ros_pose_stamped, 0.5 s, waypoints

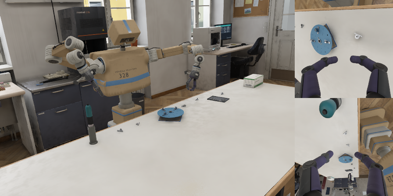R 350 -398 276, 10 43 -90, -97 25 1, 56, tips 0 -36 146, 0 36 146. L 420 282 136, -2 -45 -89, -18 88 -44, 28, tips 0 23 130, 0 -22 131. Base. Camera 1530 -1005 643, -74 60 -31, 64 76 -7
right_pose: {position: {x: 0.3501, y: -0.3982, z: 0.2759}, orientation: {x: -0.594, y: 0.772, z: 0.142, w: 0.174}}
right_gripper: {position: 0.0561}
right_thumb: {thumb_x: 0.0000, thumb_y: -0.0365, thumb_z: 0.1464}
right_index: {index_x: 0.0000, index_y: 0.0362, index_z: 0.1460}
left_pose: {position: {x: 0.4201, y: 0.2818, z: 0.1364}, orientation: {x: 0.084, y: -0.970, z: 0.227, w: 0.030}}
left_gripper: {position: 0.0281}
left_thumb: {thumb_x: 0.0000, thumb_y: 0.0226, thumb_z: 0.1297}
left_index: {index_x: 0.0000, index_y: -0.0220, index_z: 0.1306}
base: {forward: 0.0000, left: 0.0000, turn_left: 0.000}

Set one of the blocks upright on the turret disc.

right_pose: {position: {x: 0.3499, y: -0.3983, z: 0.2756}, orientation: {x: -0.594, y: 0.773, z: 0.142, w: 0.173}}
right_gripper: {position: 0.0563}
right_index: {index_x: 0.0000, index_y: 0.0365, index_z: 0.1461}
left_pose: {position: {x: 0.4145, y: 0.2760, z: 0.1293}, orientation: {x: -0.313, y: -0.936, z: 0.162, w: 0.000}}
left_index: {index_x: 0.0000, index_y: -0.0220, index_z: 0.1301}
base: {forward: -0.0001, left: 0.0003, turn_left: 0.000}
